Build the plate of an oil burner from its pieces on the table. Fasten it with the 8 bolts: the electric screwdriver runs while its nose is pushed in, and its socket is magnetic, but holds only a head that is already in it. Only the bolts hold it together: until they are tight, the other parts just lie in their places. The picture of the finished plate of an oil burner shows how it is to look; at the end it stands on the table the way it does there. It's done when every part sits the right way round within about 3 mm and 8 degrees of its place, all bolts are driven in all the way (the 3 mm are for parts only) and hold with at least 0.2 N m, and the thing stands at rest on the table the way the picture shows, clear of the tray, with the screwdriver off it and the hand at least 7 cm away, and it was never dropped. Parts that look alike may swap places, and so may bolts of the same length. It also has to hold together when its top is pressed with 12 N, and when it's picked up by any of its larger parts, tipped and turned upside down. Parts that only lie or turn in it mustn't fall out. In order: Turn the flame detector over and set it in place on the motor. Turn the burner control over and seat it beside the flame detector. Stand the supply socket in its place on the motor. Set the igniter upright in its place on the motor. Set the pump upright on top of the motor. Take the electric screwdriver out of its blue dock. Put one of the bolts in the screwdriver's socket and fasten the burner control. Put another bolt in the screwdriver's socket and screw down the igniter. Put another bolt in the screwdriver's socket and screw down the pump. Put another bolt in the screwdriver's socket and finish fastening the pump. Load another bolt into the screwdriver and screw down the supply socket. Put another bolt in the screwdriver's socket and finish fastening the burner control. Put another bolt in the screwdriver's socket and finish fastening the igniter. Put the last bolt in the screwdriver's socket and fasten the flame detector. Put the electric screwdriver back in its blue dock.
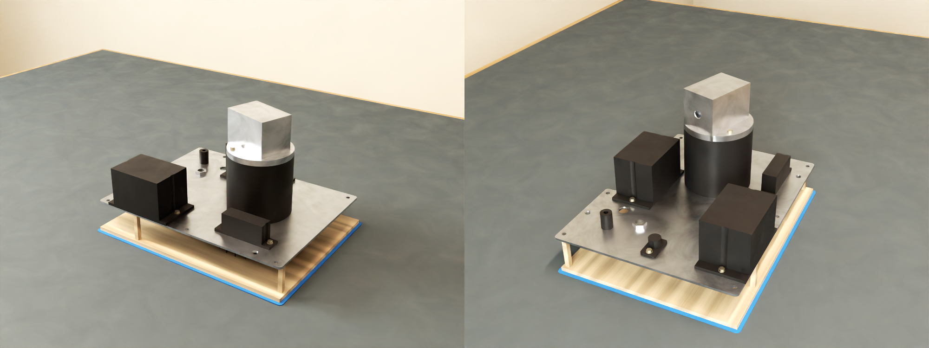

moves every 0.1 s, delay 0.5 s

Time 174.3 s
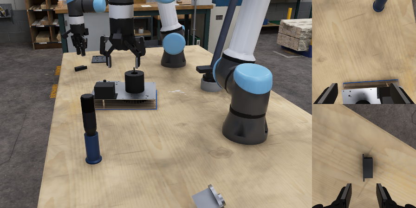C525 R394609644502600500429501571043 L476573477499600501400499506084

L515487479
L509491486
L504496492
L502498497
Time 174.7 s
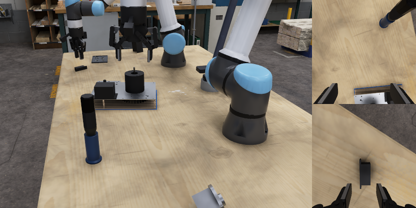C525 R393611644501600500429501570043 L486563462498600500400498508084

hold
hold
hold
hold
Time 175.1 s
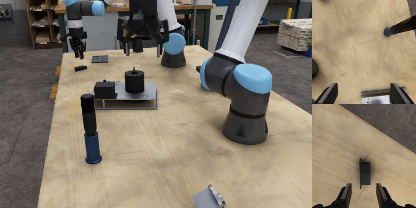C525 R393611644501600500429501570043 L492558454498600500401498510084

hold
hold
hold
hold
hold
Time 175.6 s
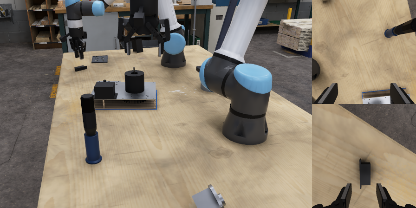C525 R393611644501600500429500570043 L492558454499600499401499510084

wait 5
R500501500
R500503501
R500507501500499500500
R500513502
R500518502
R500520502
R500520501
R501517501
R500512500
